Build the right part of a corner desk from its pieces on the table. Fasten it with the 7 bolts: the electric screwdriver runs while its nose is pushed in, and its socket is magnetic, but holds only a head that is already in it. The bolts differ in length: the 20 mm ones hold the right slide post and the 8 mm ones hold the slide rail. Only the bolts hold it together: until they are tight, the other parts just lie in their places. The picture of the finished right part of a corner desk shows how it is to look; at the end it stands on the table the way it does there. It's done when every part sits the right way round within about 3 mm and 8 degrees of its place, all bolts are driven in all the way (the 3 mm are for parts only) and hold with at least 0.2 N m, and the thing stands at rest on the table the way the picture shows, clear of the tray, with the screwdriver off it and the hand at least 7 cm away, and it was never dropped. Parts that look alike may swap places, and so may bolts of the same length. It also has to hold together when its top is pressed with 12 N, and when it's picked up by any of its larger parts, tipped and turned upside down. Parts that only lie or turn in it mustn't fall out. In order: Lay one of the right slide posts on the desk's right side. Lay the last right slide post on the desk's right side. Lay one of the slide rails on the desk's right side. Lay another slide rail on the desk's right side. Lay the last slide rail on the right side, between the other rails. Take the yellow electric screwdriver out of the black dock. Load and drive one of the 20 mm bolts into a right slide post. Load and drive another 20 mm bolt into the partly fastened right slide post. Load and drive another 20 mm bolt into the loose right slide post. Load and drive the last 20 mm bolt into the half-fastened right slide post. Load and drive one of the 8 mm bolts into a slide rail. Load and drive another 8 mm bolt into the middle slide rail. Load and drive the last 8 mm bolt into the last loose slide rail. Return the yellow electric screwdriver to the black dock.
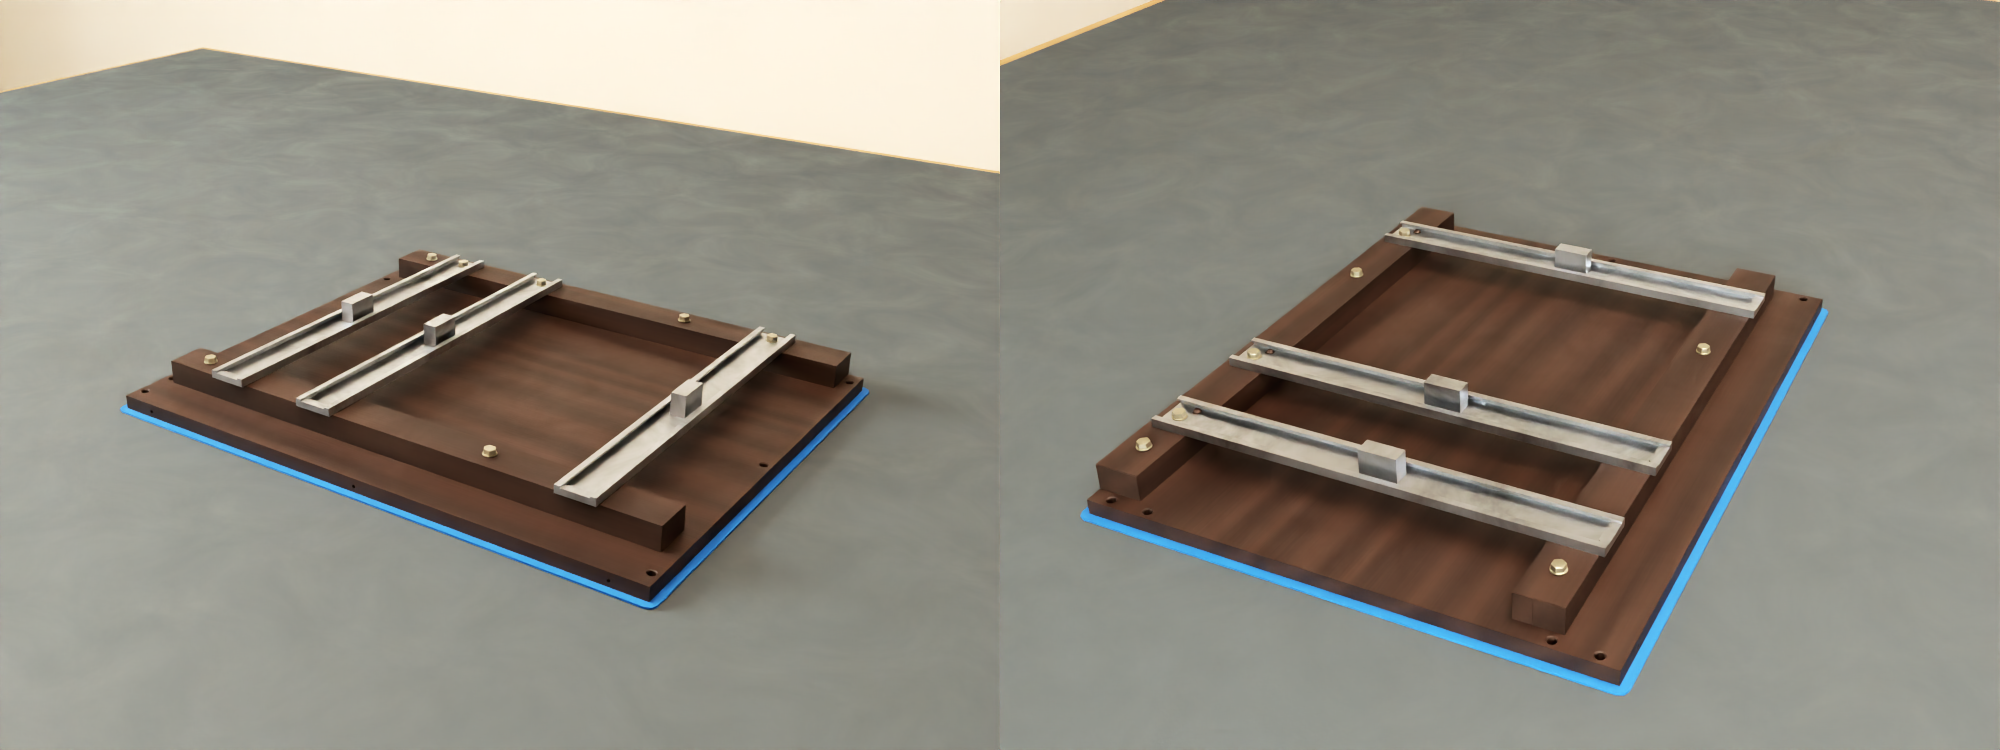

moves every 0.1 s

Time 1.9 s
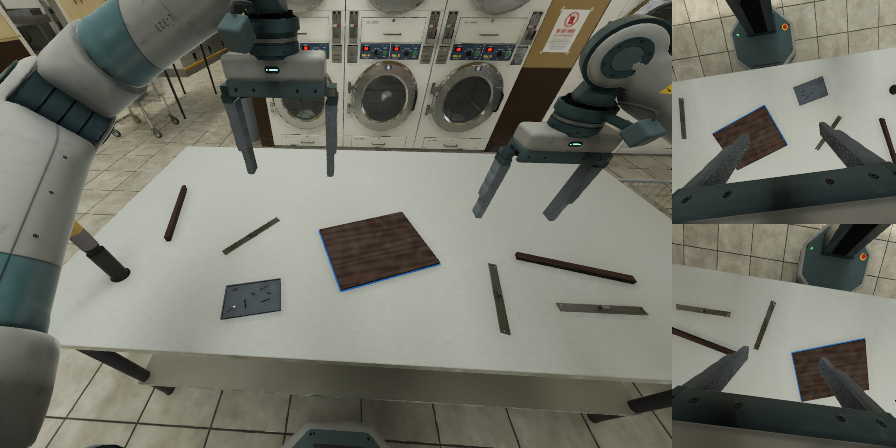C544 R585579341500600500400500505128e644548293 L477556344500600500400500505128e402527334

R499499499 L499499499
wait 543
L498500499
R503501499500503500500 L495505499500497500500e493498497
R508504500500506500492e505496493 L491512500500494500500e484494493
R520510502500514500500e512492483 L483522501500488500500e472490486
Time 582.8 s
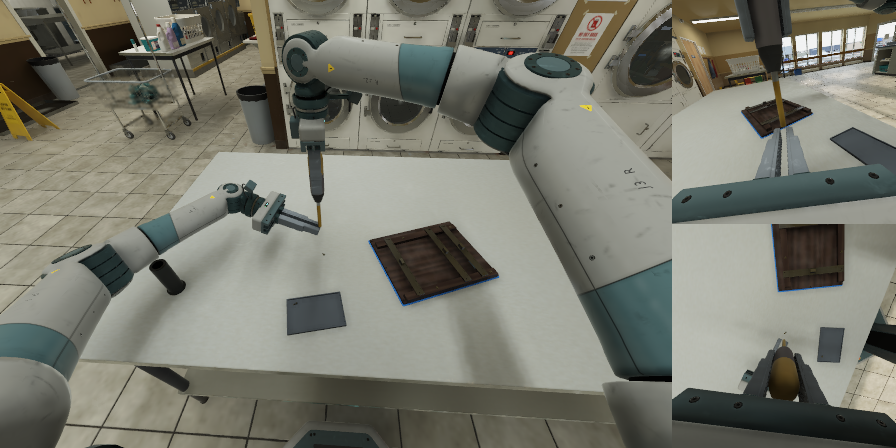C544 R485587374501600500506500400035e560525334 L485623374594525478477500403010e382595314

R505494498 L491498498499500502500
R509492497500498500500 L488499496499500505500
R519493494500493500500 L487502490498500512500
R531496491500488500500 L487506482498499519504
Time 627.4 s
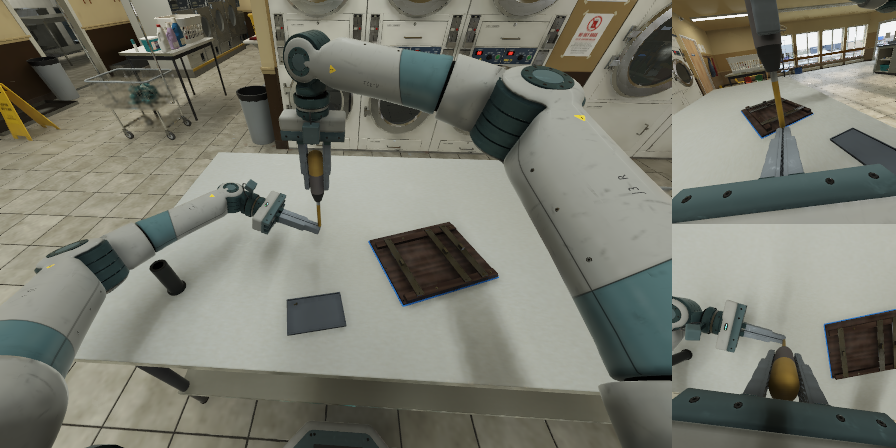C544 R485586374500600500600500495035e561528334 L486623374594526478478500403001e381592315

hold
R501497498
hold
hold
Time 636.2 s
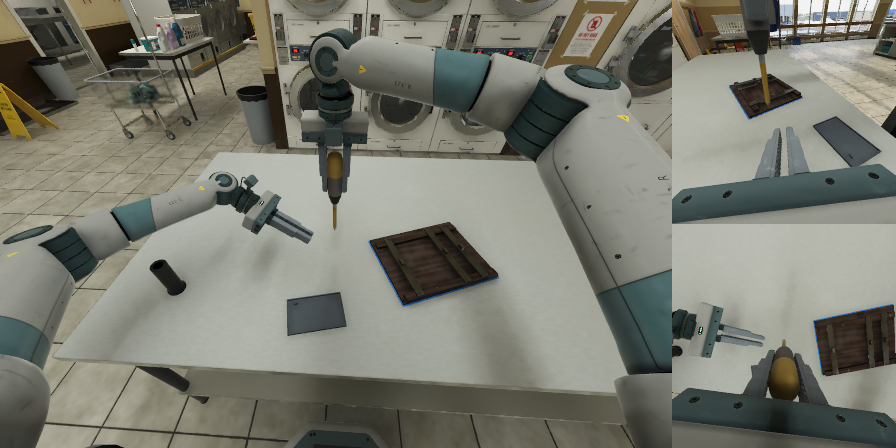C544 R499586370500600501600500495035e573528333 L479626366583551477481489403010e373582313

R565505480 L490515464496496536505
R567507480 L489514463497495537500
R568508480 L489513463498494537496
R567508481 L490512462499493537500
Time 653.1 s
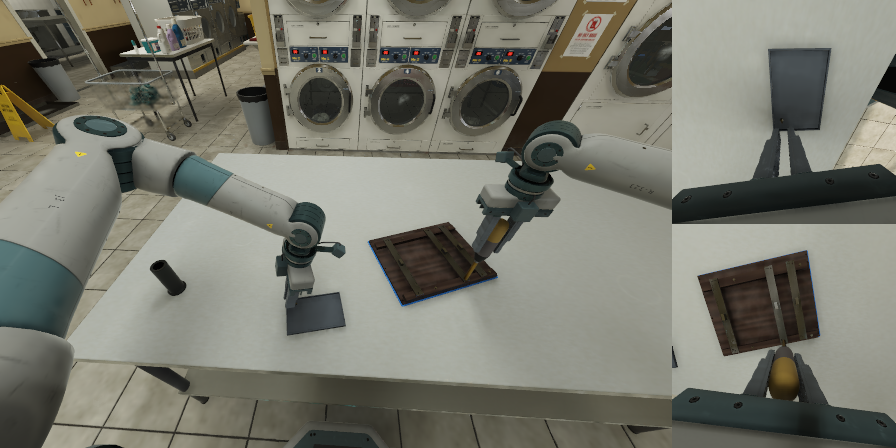C544 R589614348500600500600500495035e648548288 L467645329477597493529500404014e405545337

R499503499
hold
R499504499
hold
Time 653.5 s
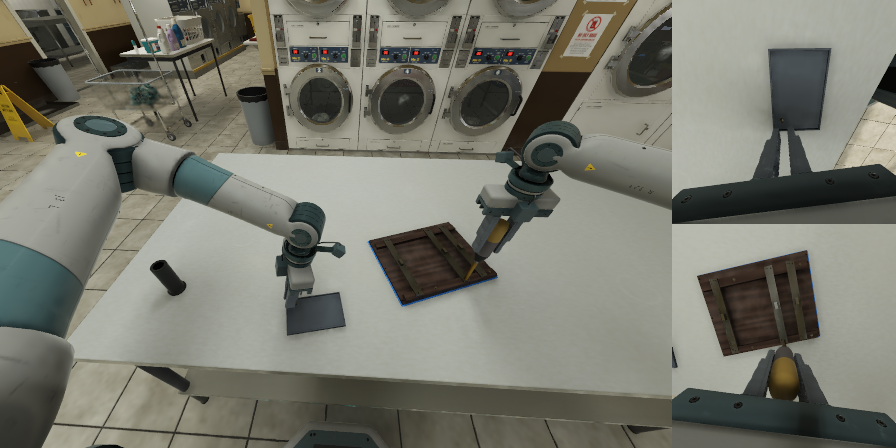C544 R589614348500600500600500495035e648548288 L467645329477597493529500404014e405545337

hold
hold
hold
hold
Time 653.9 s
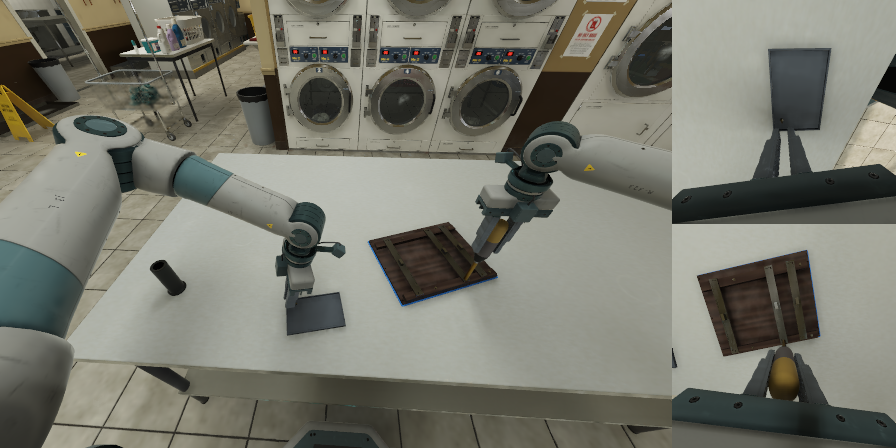C544 R589614348500600500600500495035e648548288 L467645329477597493529500404014e405545337

R500504499
hold
hold
hold
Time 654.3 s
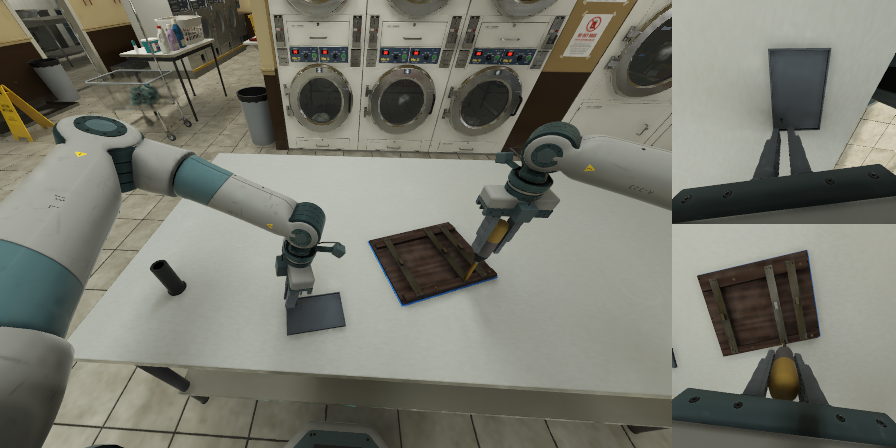C544 R589614348500600500600500495035e648548288 L467645329477597493529500404014e405545338

hold
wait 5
L500501499500500500496
L500505500
L500509500
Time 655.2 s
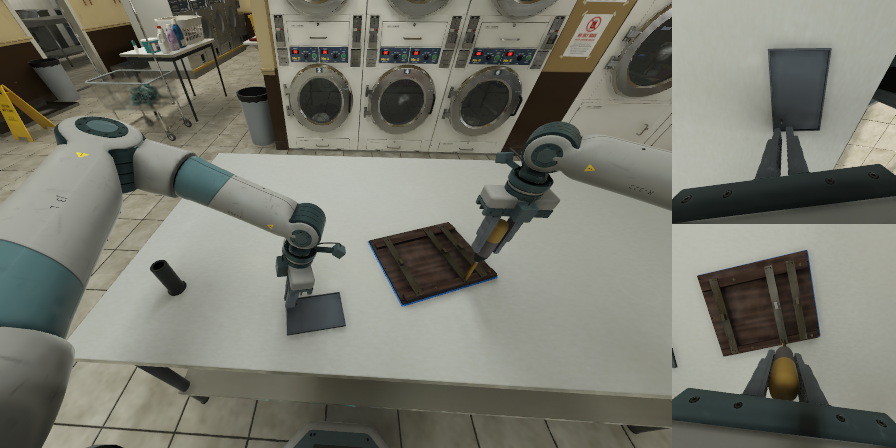C544 R589614348500600500600500495035e648548288 L467645329476597493529500404009e405545338

L500512500
L500513500
L500511499
L500508500500500500503
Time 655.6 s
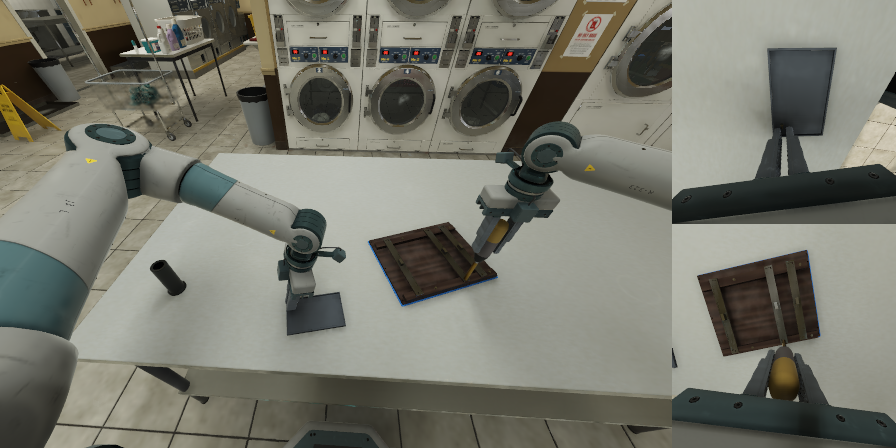C544 R589614348500600500600500495035e648548287 L467649329476597493529500404010e406548338

L499505500500500500503
L499504500500500500495
hold
hold
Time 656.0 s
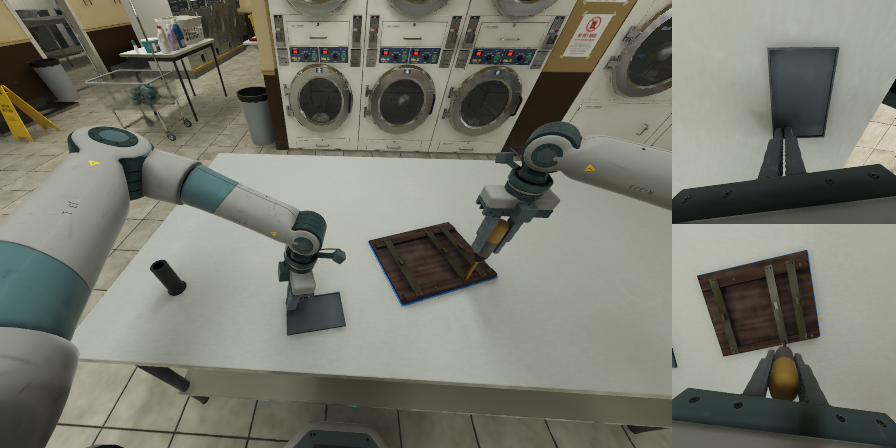C544 R589614348500600500600500495035e648548288 L467650329476597493529500404005e406549338

hold
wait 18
L500500499500500499495
hold
hold
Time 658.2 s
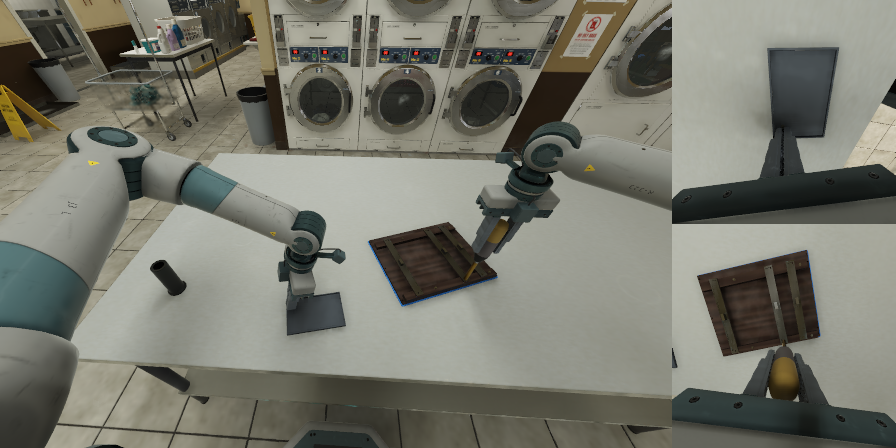C544 R589614348500600500600500495035e648548288 L467650329477597493529500404002e406549338

L499500499500500500500
hold
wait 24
R499503499 L500499500
L500495500
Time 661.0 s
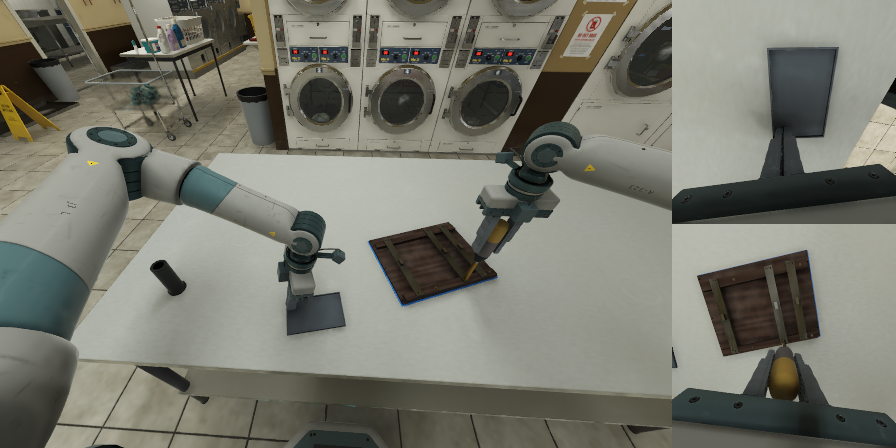C544 R589614348500600500600500495035e648548288 L467650329477597493529500404002e405549338

R500501499 L500489502500500499500
R500497499 L501481504499501497500
R499491499 L503476509498502492500
R496483500 L506475516497505486500
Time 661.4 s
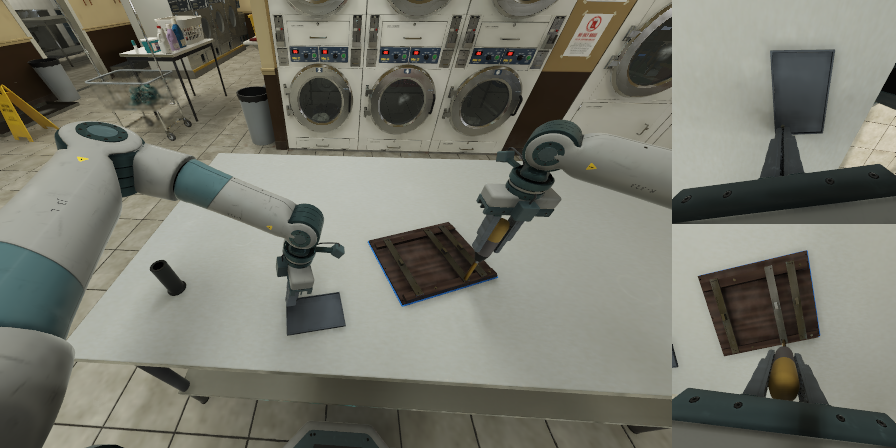C544 R589613348500600499600500495035e648547287 L467646330479598492528498404002e403546337

R490476501 L509478523496507479500
R479468505 L513481531495509473500
R465468508 L515483536495510468500e450513476
R452472510 L517484540496511465500
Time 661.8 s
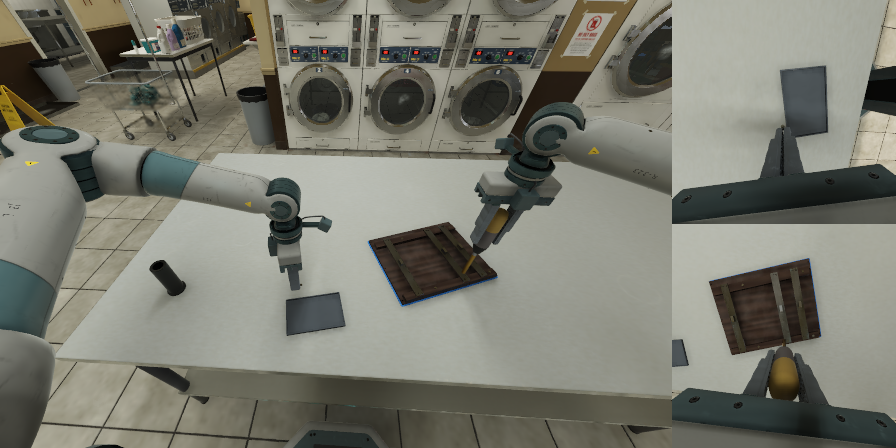C544 R584606349500600500600500495035e645544291 L471639339504599487518487403002e389547331

R441475512 L517484541498511464500
R434477512 L517483540500511464500
R432478513 L517482539501510464500
R433478515 L516481540502510463500
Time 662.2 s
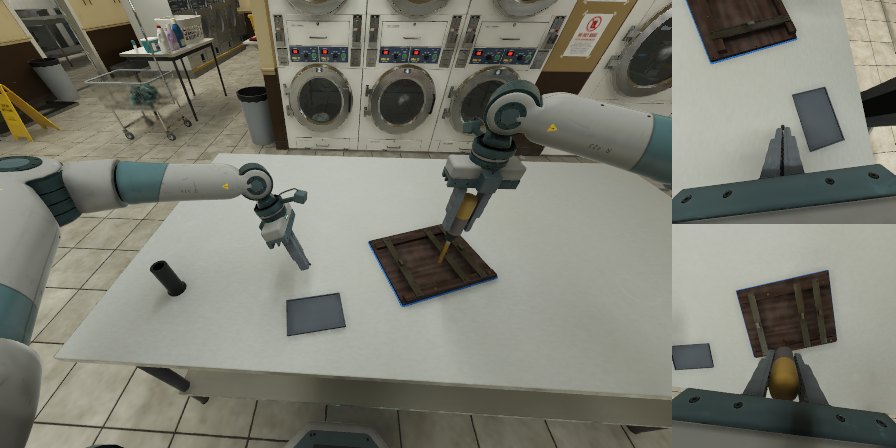C544 R565599353500600500600500495035e634541305 L477635351539590482499481402002e377556323

R435478515 L515481542503509463500
R436478516 L514481542504508463500
R436478516 L513481541506506464500
R435478516 L513482536506505467500
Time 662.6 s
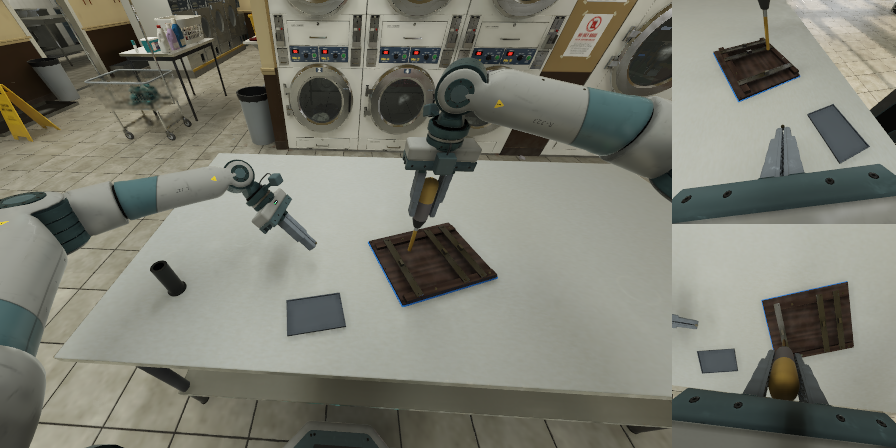C544 R544593358501600500600499495035e618536317 L482629365569569479483488402002e375570319

R434478516 L511484531506504471500
R434478516 L509487523505503478500
R434478516 L506492515503501485500
R434477517 L505495507
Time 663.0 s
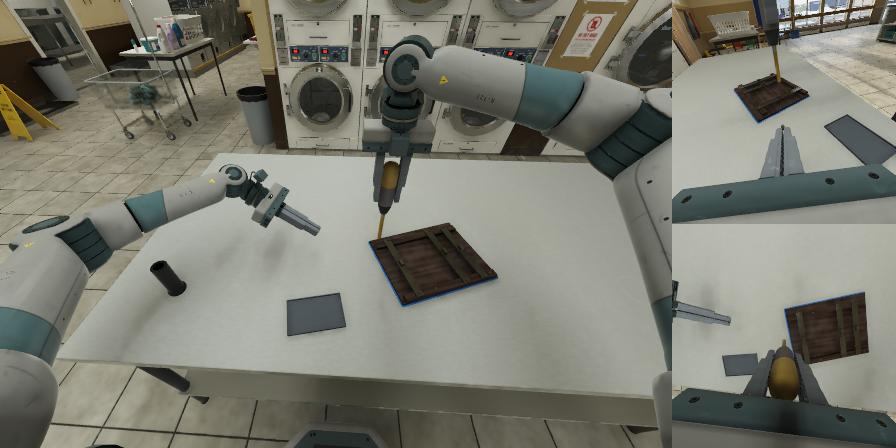C544 R523586364501600499600499495035e599532327 L484625373585549480477499403002e378581318

R433477517 L503497502
R432477516
R434478515
R438481513
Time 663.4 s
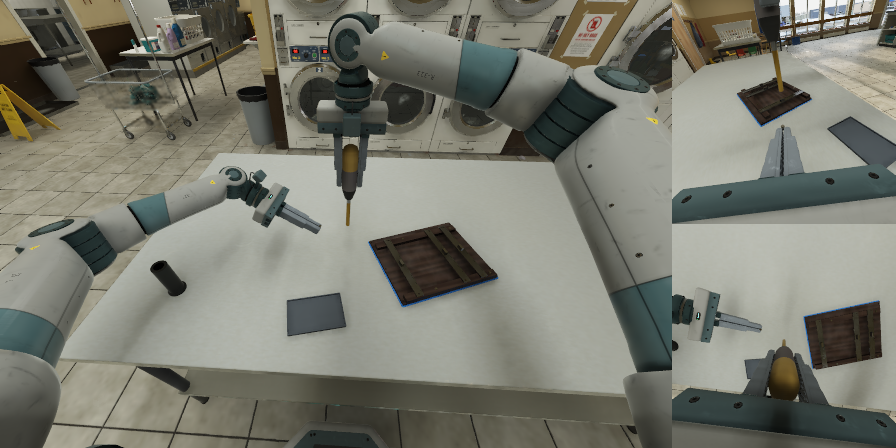C544 R502580369501600499600499495035e577527332 L485624374586546480478500403002e378582318

R446486511
R459495507
R473502505
R487507502
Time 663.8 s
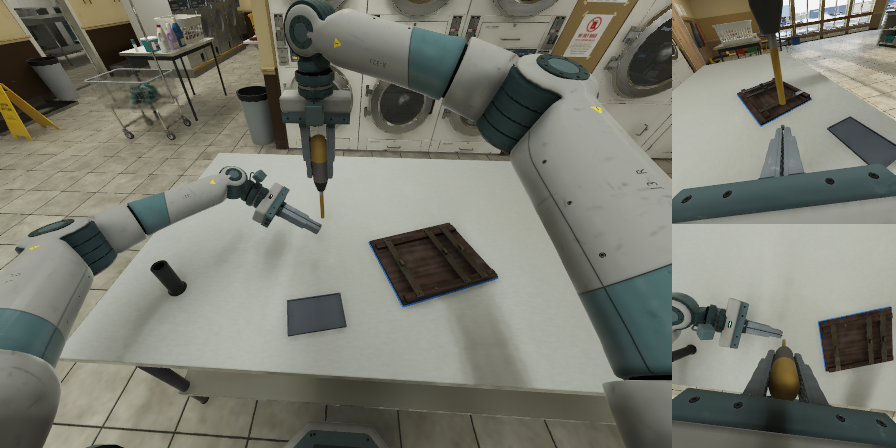C544 R487577372501600500600499495035e561525334 L485624374586546480478499403002e379582318

R496507500
hold
hold
hold
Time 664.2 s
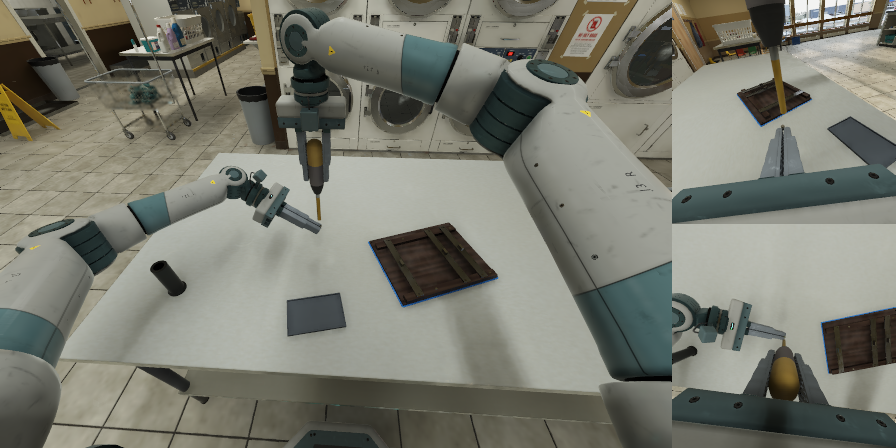C544 R485579373500600500600500495035e560526334 L485624374586547480478499403002e379582318

hold
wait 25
R501500499
R501504500
R501509501
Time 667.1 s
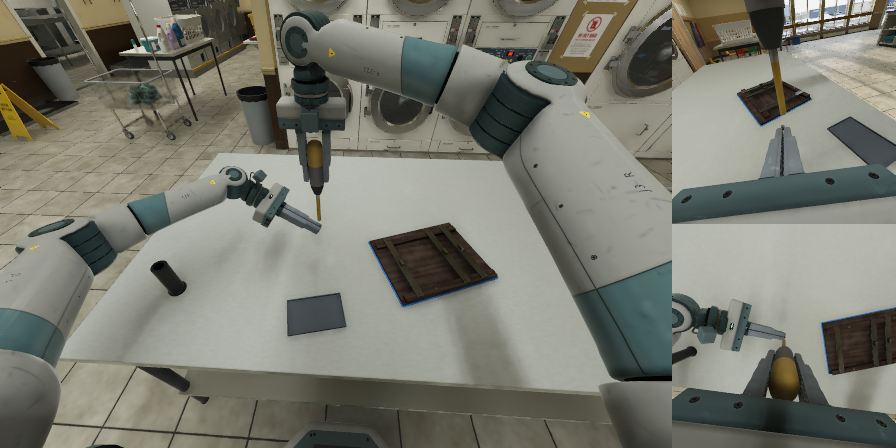C544 R485580373500600500600500495035e560527334 L485624374586547480478499403002e379582318

R502514502
R502515502
R502514501
R501510500
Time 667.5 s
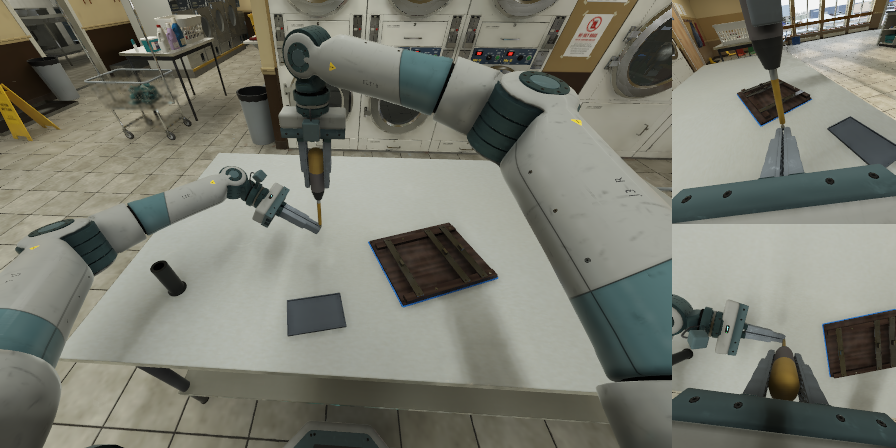C544 R486586374500600500600500495035e560530335 L485624374586547480478499403002e379582318

R500507500
R500503500
hold
hold
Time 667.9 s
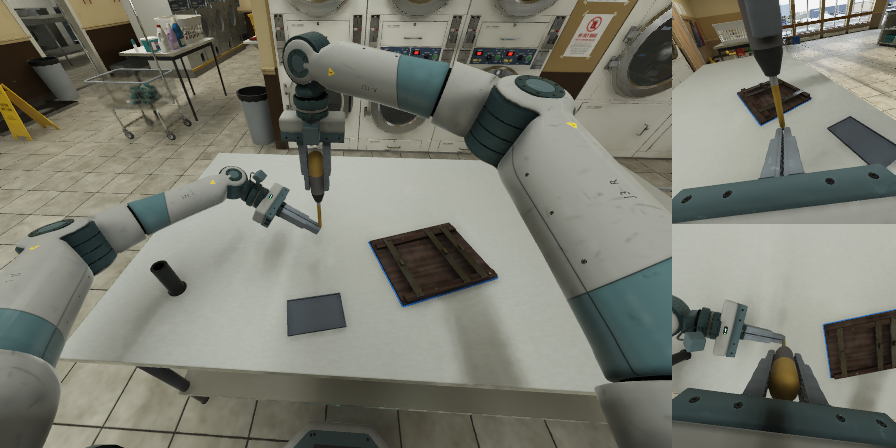C544 R485587374501600500600499495035e560531335 L485624374586547480478499403002e379582318

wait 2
R501499498
hold
R502499498
hold
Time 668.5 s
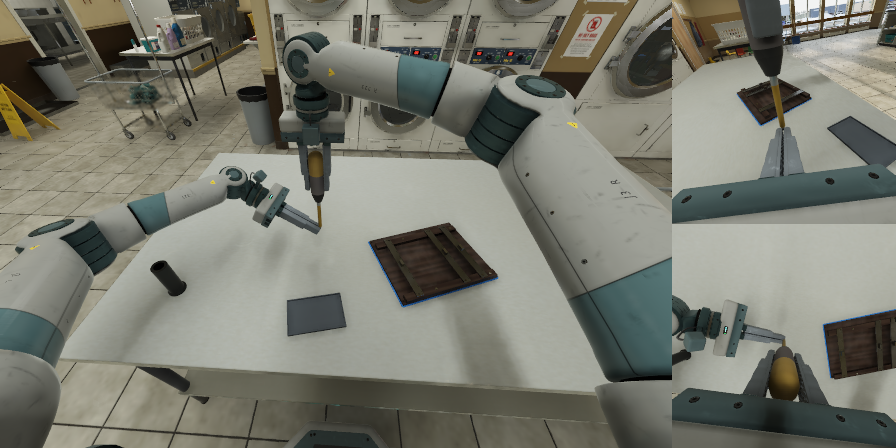C544 R486587374501600500600499495035e560531335 L485624374586547480478499403002e379582318

hold
R502499499500505500500
R501499499500513500500
R501499499500526500500 L500497499500500499500
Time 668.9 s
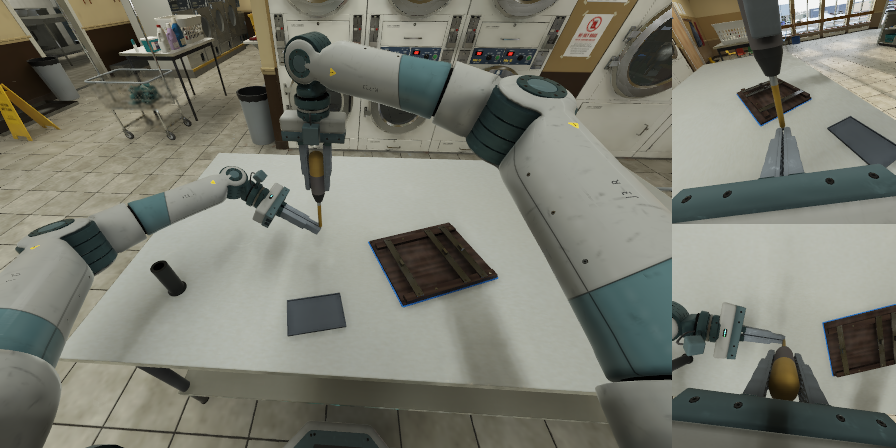C544 R486587374500600500599500487035e561531335 L485624374586547480478499403002e379582318

R501500499500538500500
R501500499501546500500
R501499499501551500500
R501499499501552500500e498494498
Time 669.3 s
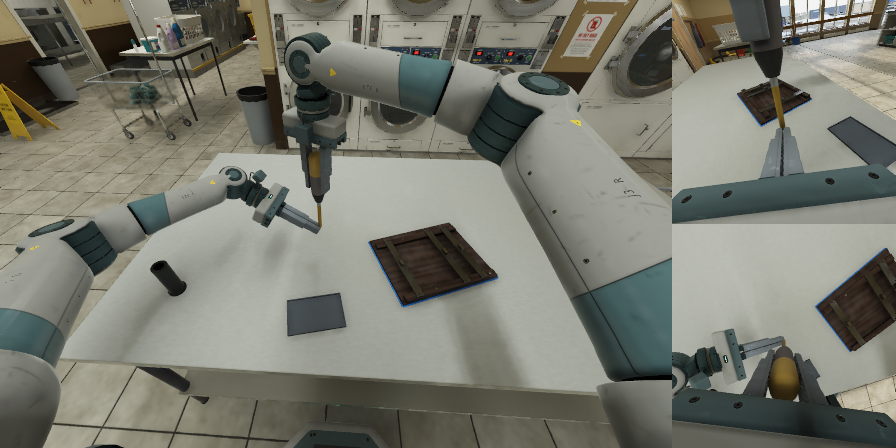C544 R486587374500600500581500442035e561530335 L485624374586546480478500403002e379582318

R501499499500553500500 L501498498e502499503
R501499499500553500500
R500498499500553500500
R500498499501548500500
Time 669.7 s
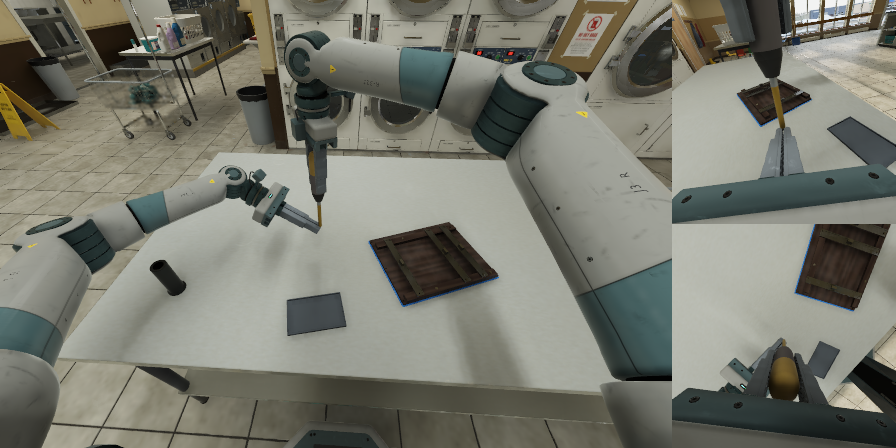C544 R486587374500600499536499407035e561527334 L485624374586546480478499403001e378581318

R500499499501540500500
R500499499501528500500
hold
hold
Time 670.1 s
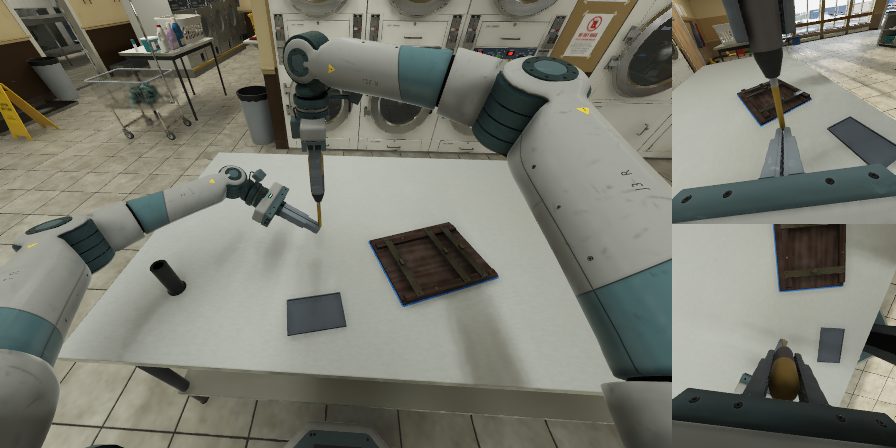C544 R485587375500600499506499400035e560525334 L485624374586546480478499403002e378581318

hold
hold
hold
hold
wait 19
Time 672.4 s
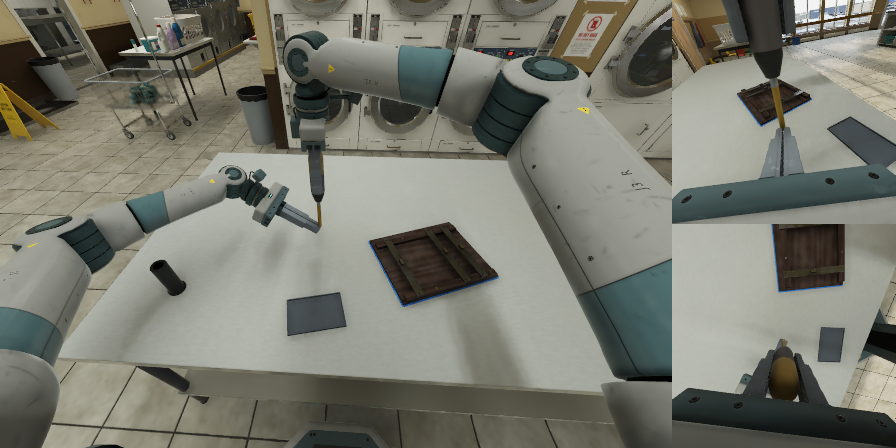C544 R485587375500600499506499400035e560525334 L485624374586546480478500403001e378581318

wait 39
R501499499
R502500499
hold
hold
hold
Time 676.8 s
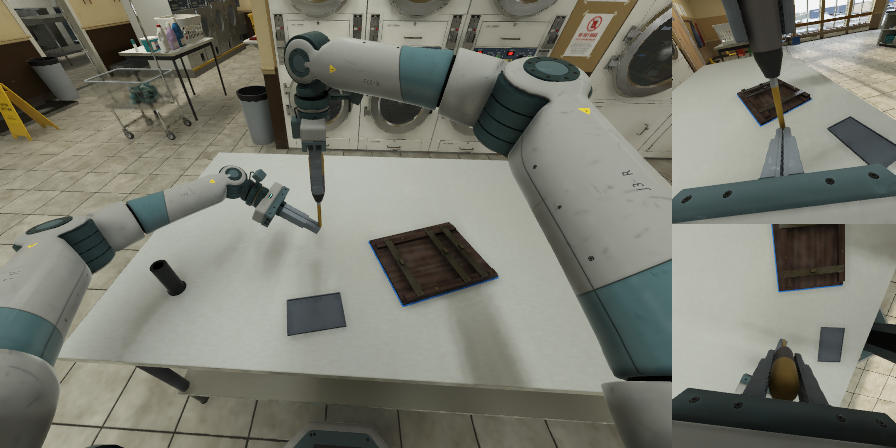C544 R486587375500600499506499400035e561526334 L485624374586546480478499403001e378581318

R501499499 L501498499501500500514
L501498499501500500509
hold
hold
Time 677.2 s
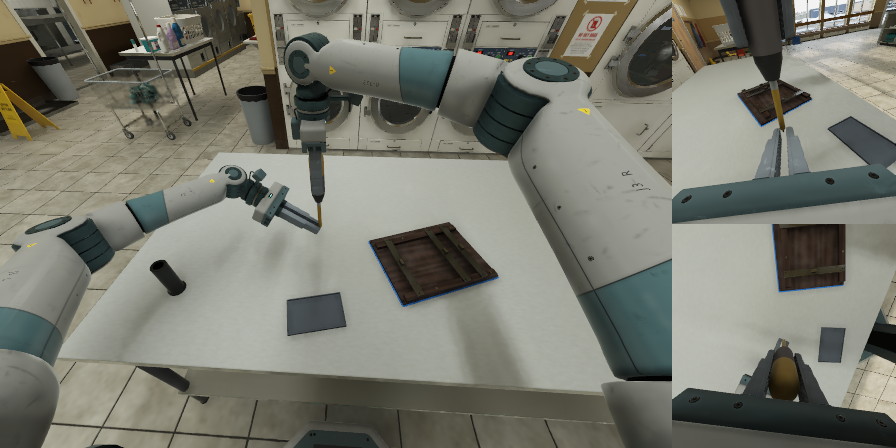C544 R486587375500600500506500400035e561526334 L485623374586547480478500403010e378581318

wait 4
L500498499
R501496499 L498497499
R502495498 L493495499500501501504
R505493497500498500500 L488493499500501503500
